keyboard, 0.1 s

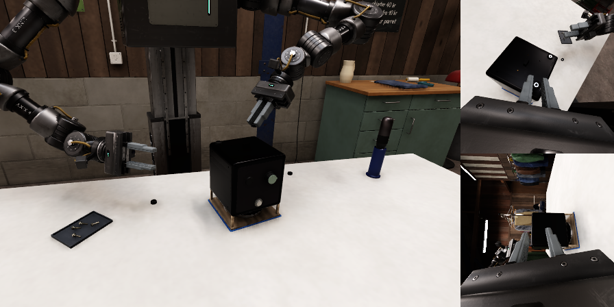R -195 280 605, 95 1 -31, -9 97 -24, 34. L 73 207 707, -53 69 -49, -68 0 74, 17. Base. Camera 447, 1 40 92, 100 -2 0

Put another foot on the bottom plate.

R> a4 f10 w5 k5 q1 j6 L> f1 w1 x17
